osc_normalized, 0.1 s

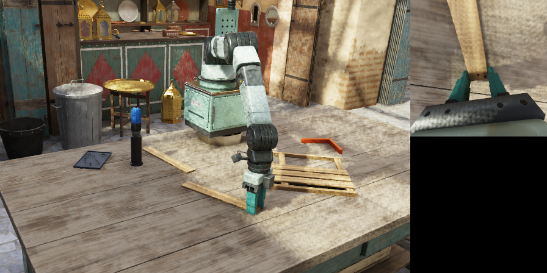R 558 -273 14, 0 0 -100, -36 93 0, 39. Camera 1392 -1048 645, -77 54 -35, 56 83 4

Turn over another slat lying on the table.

[0.007, 0.005, 0.079, 0.009, -0.028, 0.002, 0.28]
